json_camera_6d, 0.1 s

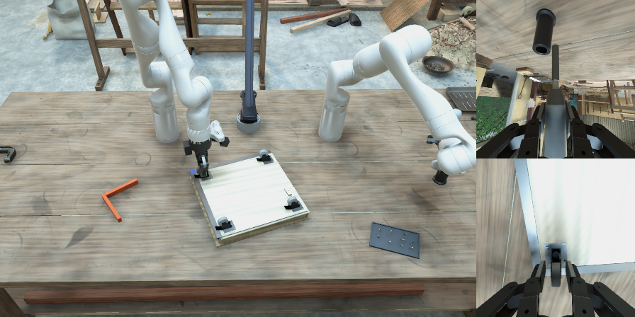R -123 30 1374, 0 72 69, 27 66 -70, 32. L 675 -60 1287, 37 -19 91, -92 -20 34, 29. Camera 1812, 0 -73 -69
{"right": {"position": [-0.123, 0.030, 1.374], "rotation": [0.963, -0.185, 0.195, 0.269, 0.665, -0.697], "gripper": 0.032}, "left": {"position": [0.675, -0.060, 1.287], "rotation": [-0.115, 0.962, 0.248, -0.921, -0.197, 0.336], "gripper": 0.029}}

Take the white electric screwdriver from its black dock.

{"right": {"position": [-0.122, 0.013, 1.358], "rotation": [0.964, -0.182, 0.192, 0.265, 0.664, -0.699], "gripper": 0.032}, "left": {"position": [0.627, -0.056, 1.276], "rotation": [-0.006, 0.988, 0.157, -0.958, -0.051, 0.282], "gripper": 0.000}}
